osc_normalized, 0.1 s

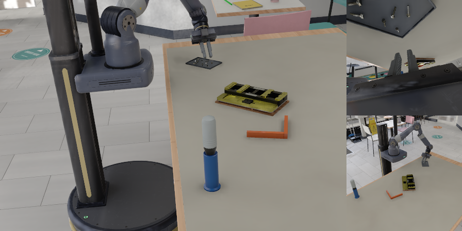R 426 203 65, 10 -68 -73, 99 14 0, 17. Base. Camera 230 -1797 763, 1 90 -44, 100 -5 -8

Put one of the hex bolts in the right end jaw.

[-0.017, 0.060, -0.043, -0.066, -0.017, 0.040, 0.69, 0.000, 0.000, 0.000]
